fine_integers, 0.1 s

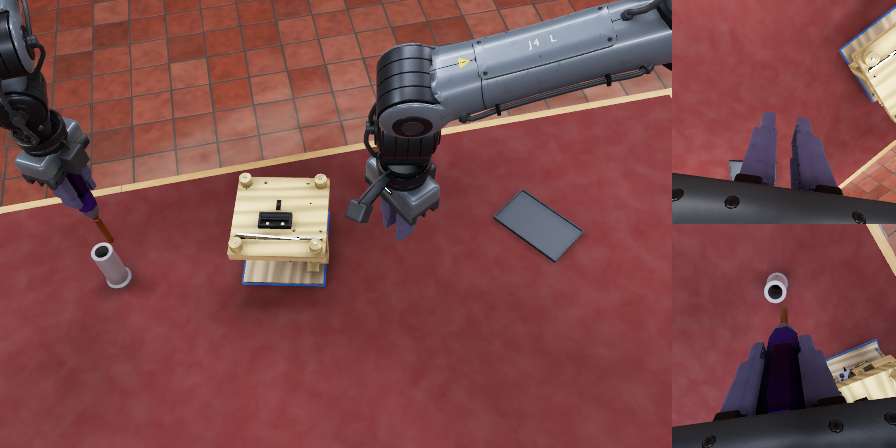R 551 -249 282, 0 0 -100, -99 -14 0, 29. L 399 229 302, -1 0 -100, -42 -91 1, 18. Base. Camera 874 406 1078, -47 -28 -84, -46 89 -4
55068,-24885,28168,23727,-20584,-46,2911,39907,22928,30218,30610,-6815,-89,1788,0,0,0

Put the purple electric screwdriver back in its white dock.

56219,-26879,28103,22484,-22034,37,1905,39909,22927,30211,30609,-6814,-95,1787,-1,5,0
